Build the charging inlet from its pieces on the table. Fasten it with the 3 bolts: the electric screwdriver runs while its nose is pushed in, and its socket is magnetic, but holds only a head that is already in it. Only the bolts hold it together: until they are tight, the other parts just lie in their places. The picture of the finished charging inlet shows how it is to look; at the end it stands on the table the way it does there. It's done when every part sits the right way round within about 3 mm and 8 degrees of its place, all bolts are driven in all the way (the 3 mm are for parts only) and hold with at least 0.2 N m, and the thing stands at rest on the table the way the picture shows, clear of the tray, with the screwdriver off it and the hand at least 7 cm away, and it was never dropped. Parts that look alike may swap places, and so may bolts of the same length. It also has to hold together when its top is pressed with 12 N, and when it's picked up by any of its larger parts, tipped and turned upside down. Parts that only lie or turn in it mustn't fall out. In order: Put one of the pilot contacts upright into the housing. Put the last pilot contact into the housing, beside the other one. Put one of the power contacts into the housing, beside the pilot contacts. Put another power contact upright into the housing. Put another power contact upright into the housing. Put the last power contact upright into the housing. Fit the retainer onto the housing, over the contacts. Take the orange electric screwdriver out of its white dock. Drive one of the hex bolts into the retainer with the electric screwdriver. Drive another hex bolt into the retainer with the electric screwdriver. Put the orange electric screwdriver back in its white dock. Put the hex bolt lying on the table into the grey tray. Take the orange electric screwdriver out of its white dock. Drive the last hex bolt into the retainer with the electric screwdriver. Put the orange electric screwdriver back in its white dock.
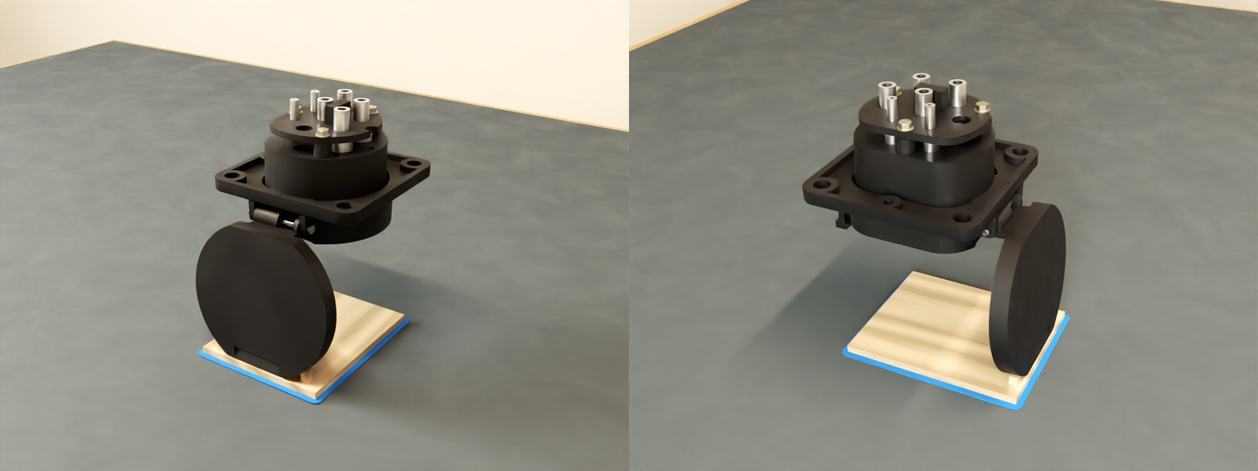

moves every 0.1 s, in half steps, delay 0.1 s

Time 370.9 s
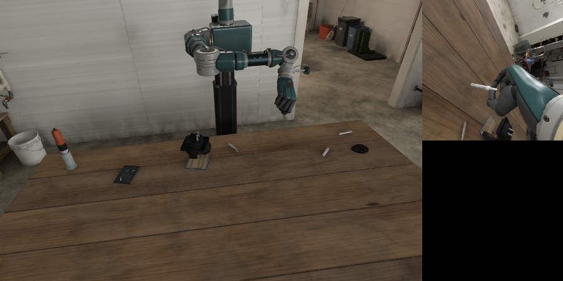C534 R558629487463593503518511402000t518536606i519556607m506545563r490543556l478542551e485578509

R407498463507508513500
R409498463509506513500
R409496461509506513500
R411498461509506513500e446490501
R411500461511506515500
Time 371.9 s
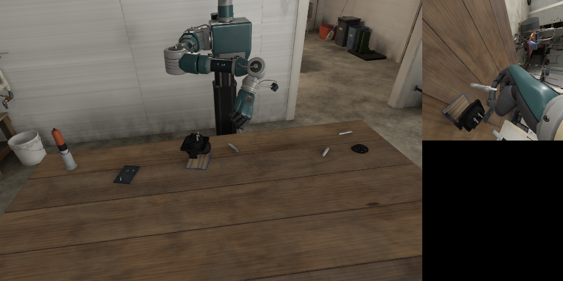C534 R508628465444580523504530405000t518536606i519556607m506545563r490543556l478542551e457575510

R414496459511504513500
R416496457511504513500
R414496457511504513500
R412500459511504511500
R409500461511502511500e488498503
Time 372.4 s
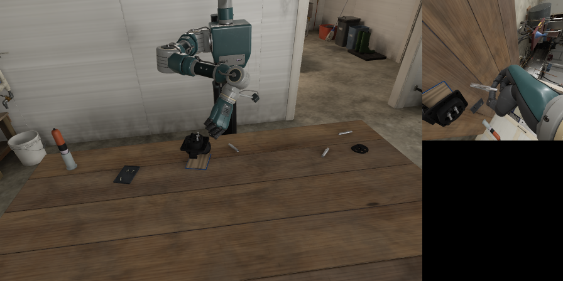C534 R485627454437570533496540409000t518536606i519556607m506545563r490543556l478542551e451574511

R412500459511502511500
R414498457511502511500
R416500459511502511500
R421500464511500509500
R429502469509500509500
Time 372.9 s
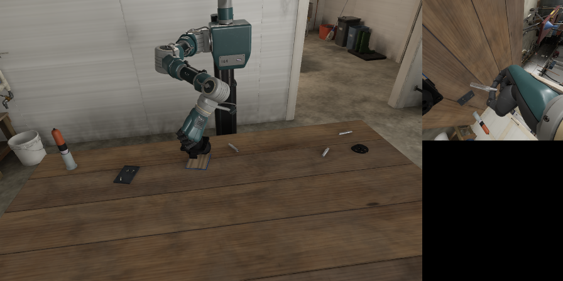C534 R461627442431559543489550414000t518536606i519556607m506545563r490543556l478542551e452575511

R446502477505500507500
R465500486504500504500
R482498494
hold
Rt500505498
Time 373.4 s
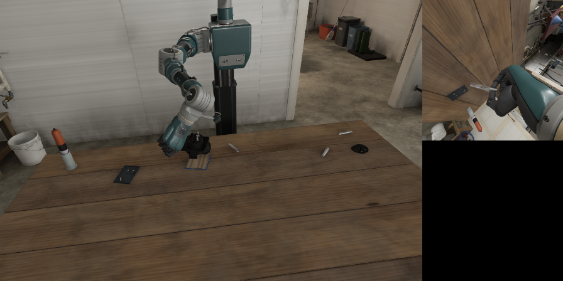C534 R449628437429554545487553416000t518536606i519556607m506545563r490543556l478542551e454576511

hold
hold
Rt501505498
B494505500
B485514501
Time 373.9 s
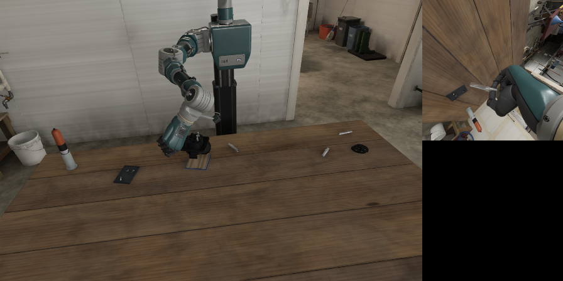C534 R449628437429554545487553416000t517536606i519556607m506545563r490543556l478542551e455576511

B474524502
B464532503
B457538504
B454541504
B455541503
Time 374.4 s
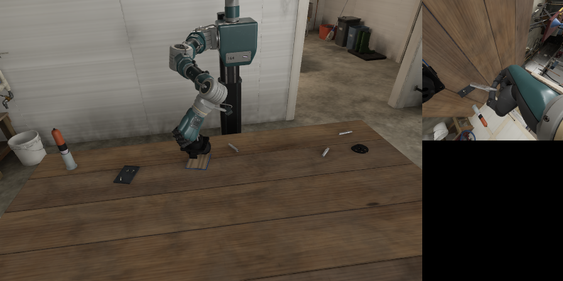C534 R465627455429554544488553416000t518536606i519556607m506545563r490543556l478542551e470576531

B458538503
B463533503
B471526503
B481517501
B492507500
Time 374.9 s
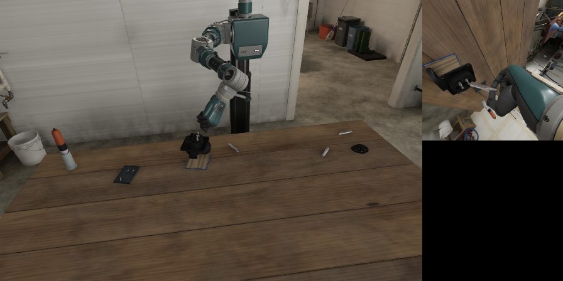C534 R483627476428554544489553416000t518536606i519556607m506545563r490543556l478542551e487577550

hold
hold
hold
hold
hold
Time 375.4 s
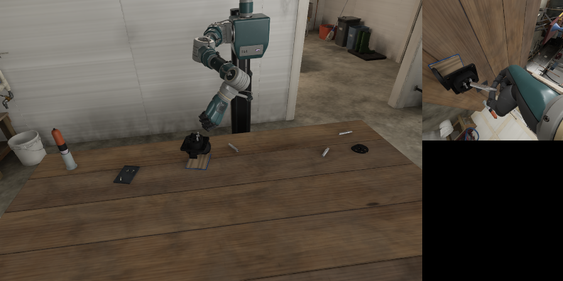C534 R482628476428554544489553416000t518536606i519556607m506545563r490543556l478542551e486576550

hold
R502500502
hold
hold
hold
